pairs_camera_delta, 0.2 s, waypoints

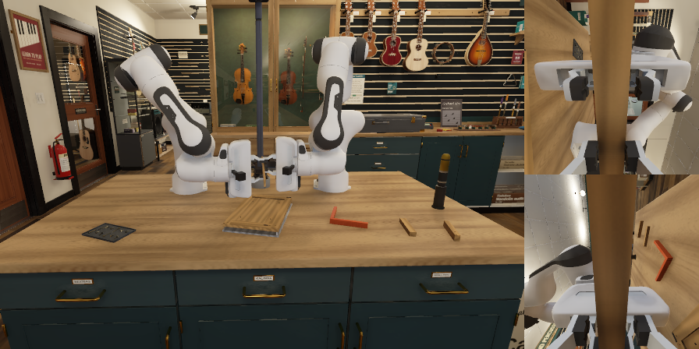R -4 -20 1022, 100 -1 2, 1 96 26, 44. L 16 -35 1078, -100 3 -2, -2 -97 -26, 25. Camera 463, -1 -97 -26

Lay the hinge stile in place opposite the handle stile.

R: position x=-19 y=+0 z=+0 rotation rx=-0.2 ry=-0.1 rz=-0.1 | L: position x=+0 y=+0 z=+0 rotation rx=-0.1 ry=-0.1 rz=-0.1 grip=-25
